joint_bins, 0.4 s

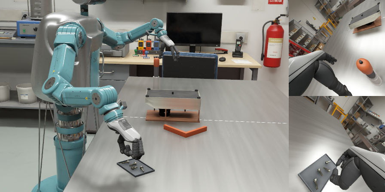R joints 10 53 32 69 44 -64 4, 417 -717 804, 3 4 -100, 77 -64 0, 4, tips 18 33 106, 18 61 107, 7 43 74. L joints 37 65 -5 102 83 -81 -18, 499 401 953, 0 0 -100, -82 58 0, 96, tips 15 12 123, 21 -106 124, 4 -106 125. Torso joints 240. Base. Camera 553 -1827 1323, -8 96 -26, 100 9 2

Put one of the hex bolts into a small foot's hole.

131 124 122 123 129 135 122 0 129 133 126 129 124 126 128 128 127 128 128 128 128 128 128 128 255 128 128 128 128 128 128 128 128 128 128 128 128 128
